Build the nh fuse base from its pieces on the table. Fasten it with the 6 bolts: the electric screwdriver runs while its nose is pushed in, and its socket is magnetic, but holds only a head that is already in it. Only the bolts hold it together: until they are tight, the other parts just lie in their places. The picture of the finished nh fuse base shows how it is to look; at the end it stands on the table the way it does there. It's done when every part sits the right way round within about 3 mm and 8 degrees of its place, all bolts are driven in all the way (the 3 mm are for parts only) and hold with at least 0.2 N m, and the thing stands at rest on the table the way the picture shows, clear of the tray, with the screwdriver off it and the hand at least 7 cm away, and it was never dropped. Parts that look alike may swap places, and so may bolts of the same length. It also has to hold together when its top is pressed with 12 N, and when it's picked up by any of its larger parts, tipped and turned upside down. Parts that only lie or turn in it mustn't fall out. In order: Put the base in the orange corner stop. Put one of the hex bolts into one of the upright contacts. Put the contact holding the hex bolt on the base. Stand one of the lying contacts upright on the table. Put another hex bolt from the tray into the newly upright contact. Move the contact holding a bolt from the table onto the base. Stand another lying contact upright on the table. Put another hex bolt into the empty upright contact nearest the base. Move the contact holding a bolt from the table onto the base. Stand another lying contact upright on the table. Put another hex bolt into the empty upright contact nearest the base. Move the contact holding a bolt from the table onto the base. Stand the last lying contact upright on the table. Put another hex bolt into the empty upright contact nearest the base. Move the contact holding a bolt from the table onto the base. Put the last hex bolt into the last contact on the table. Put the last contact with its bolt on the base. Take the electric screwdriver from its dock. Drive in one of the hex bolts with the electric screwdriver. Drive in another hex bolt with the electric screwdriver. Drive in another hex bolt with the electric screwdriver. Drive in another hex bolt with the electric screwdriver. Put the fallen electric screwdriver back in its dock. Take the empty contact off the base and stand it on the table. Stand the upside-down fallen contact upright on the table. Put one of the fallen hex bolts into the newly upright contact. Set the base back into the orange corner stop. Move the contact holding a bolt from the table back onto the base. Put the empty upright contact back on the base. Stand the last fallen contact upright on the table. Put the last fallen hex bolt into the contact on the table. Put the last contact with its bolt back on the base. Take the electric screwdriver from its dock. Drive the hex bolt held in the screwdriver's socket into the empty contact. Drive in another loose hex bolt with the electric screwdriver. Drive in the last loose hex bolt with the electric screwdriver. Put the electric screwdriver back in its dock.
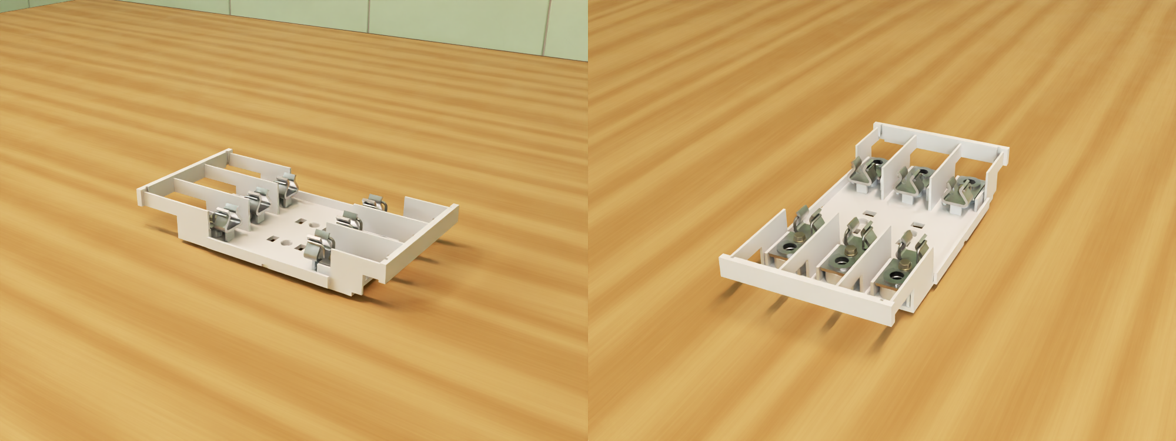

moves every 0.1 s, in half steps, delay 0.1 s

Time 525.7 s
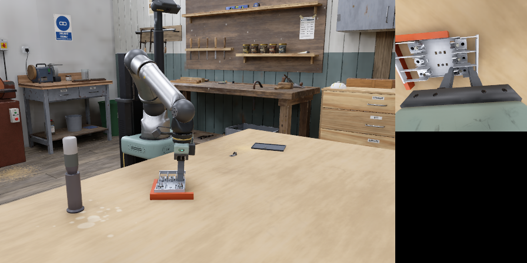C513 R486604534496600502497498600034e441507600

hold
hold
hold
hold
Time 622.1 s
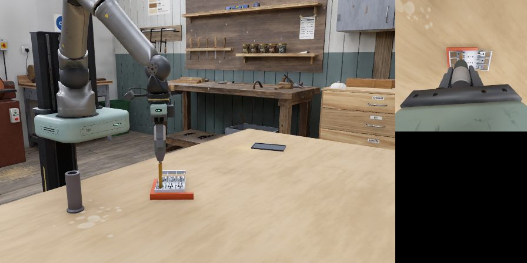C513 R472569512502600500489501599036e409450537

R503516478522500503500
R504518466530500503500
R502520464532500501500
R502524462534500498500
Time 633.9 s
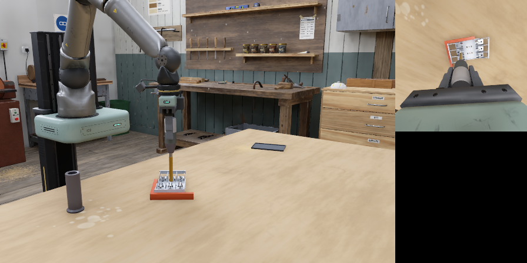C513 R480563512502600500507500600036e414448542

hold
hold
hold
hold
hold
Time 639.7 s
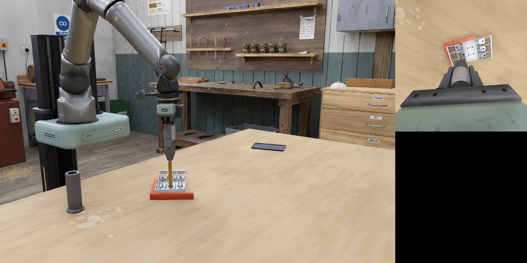C513 R480568512502600499512500599036e415453543

hold
hold
hold
hold
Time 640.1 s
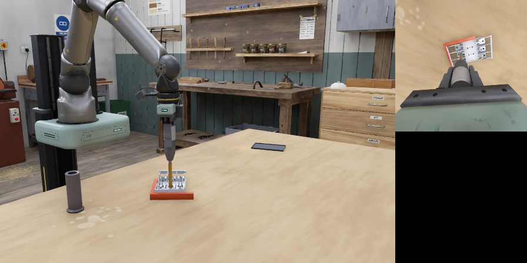C513 R480568512502600499512500599036e415454543

hold
hold
hold
hold
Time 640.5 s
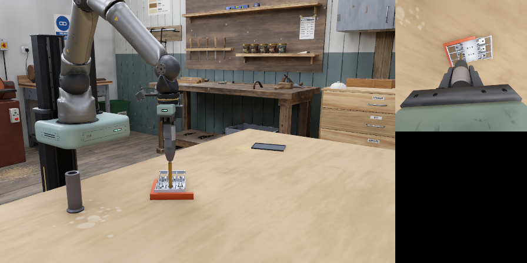C513 R480569512502600499512500599036e415454543

hold
hold
hold
hold
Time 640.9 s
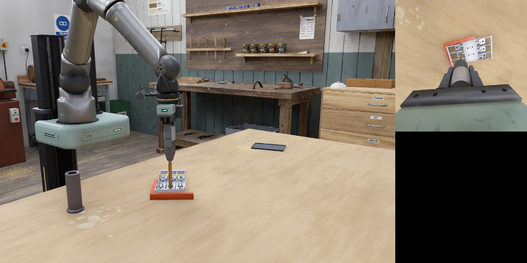C513 R480569512502600499512500599036e415454543

hold
hold
hold
hold
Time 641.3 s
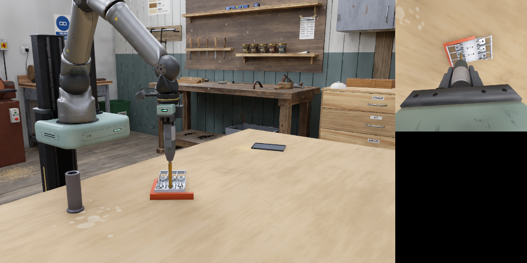C513 R480569512502600499512500599036e415454543

hold
hold
hold
hold
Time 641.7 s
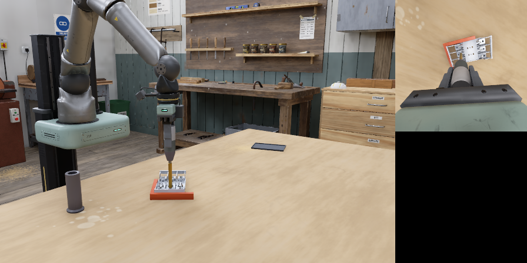C513 R480569512502600499512500599036e415454543

hold
hold
hold
hold
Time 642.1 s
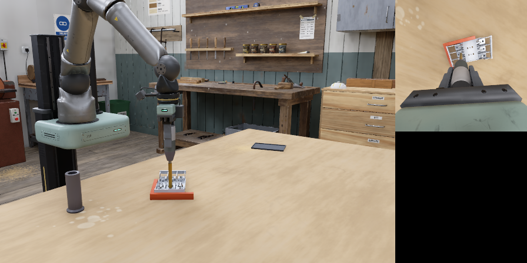C513 R480569512502600499512500599036e415454543

hold
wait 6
R500516498502500500500
R499516488510500500500
R501516476522500499500
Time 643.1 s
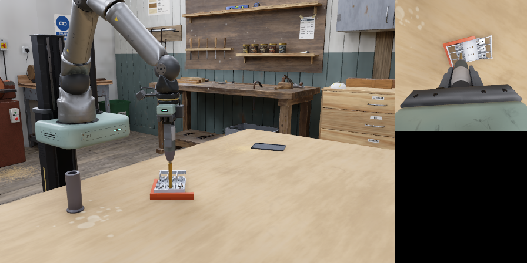C513 R480569512502600501512499599036e415455541

R500518464530500501500
R500520460532500501500
R500524460534500500500
R500526462532500501500
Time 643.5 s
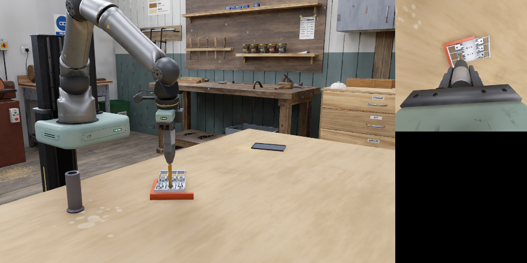C513 R480569504502598521512479597036e413464530

R501528468528502499500
R501526476522502499500
R501518486514500499500
R502508494506500500500
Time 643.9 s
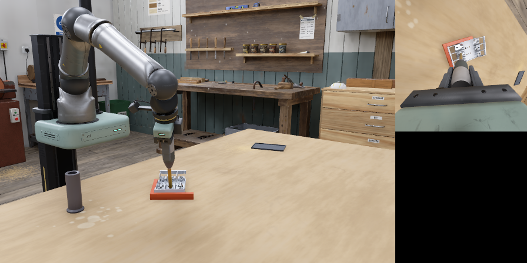C513 R480572496502589546512454588036e414482518

R500498498
R500494498
R500488498
R502482496
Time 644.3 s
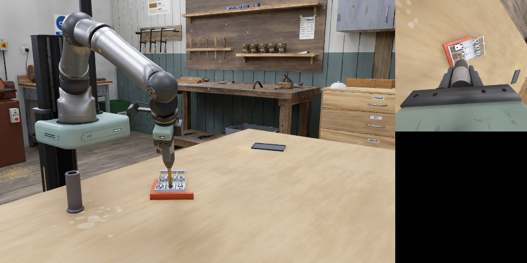C513 R480571495501588547512453588036e414482518

R502474490
R501472486
R501470484
R501472484
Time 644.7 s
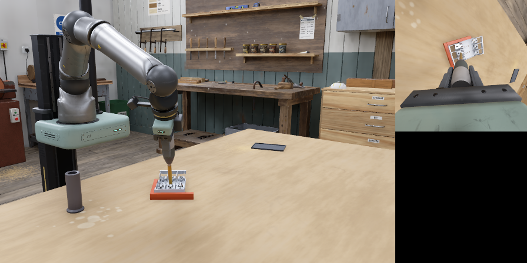C513 R480567493502589546512454588036e414481519

R500482490
hold
hold
hold
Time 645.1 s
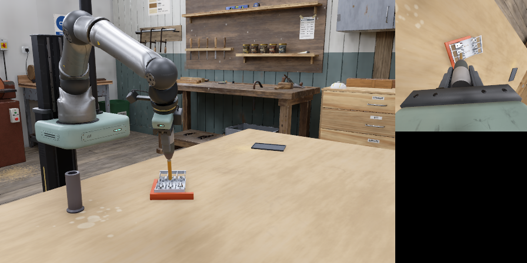C513 R480563491502589546512454588036e414481519

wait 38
R500498504
R505494522492500500500
R512490545484500501500
R517484569478500499500
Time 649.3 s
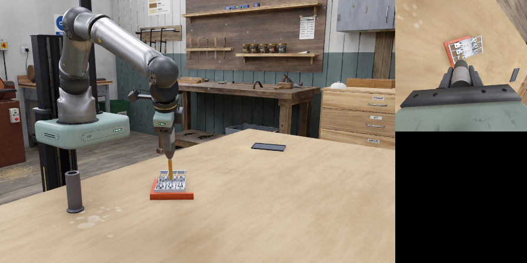C513 R481563494502590543512458590036e414478520

R520484581474500499500
R518484587472500501500
R514484585472500501500e501436574
R516488583472498499500
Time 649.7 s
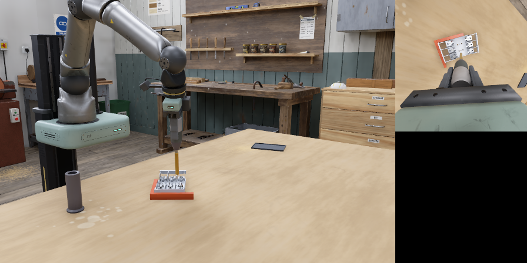C513 R485560513502597523512477597036e414461534

R518492581474498499500
R515494567480500499500
R508494550486500501500
R505494532490500500500
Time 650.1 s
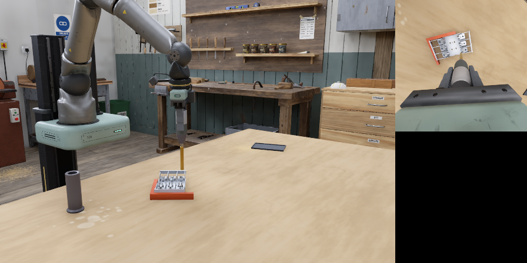C513 R488558530502600504512496599036e416449552

R505496522494500500500
R503496512496500500500
R500496508
hold
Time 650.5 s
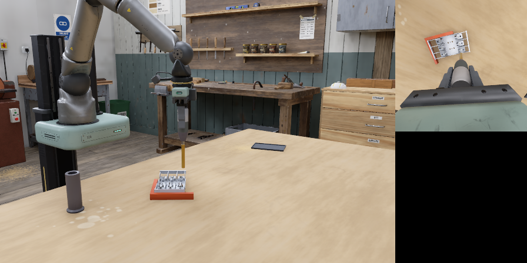C513 R489558533502600500512500599036e417448555

hold
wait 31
R500500500500502500500
R496508502500510500500
R490524504500526500500e513500511
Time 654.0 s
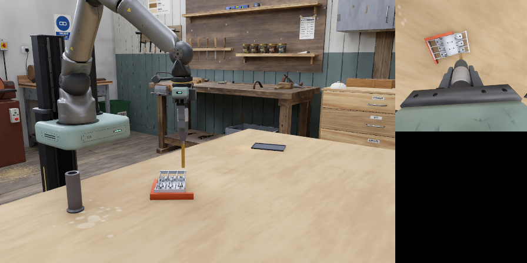C513 R489558533502600500512500599036e417448555

R488532503500534498500
R490524502498526498500e513500513
R494510498500512500500
hold
